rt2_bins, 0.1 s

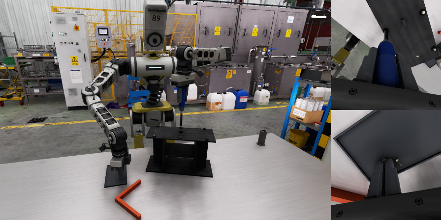R 524 -230 15, 0 0 -100, -96 29 0, 2. L 442 70 339, -2 -1 -100, 50 -87 0, 29. Base. Camera 1197 -186 570, -92 21 -34, 22 97 1

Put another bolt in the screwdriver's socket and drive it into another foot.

0 128 128 132 129 127 130 255 128 128 127 128 128 128 254 128 128 128
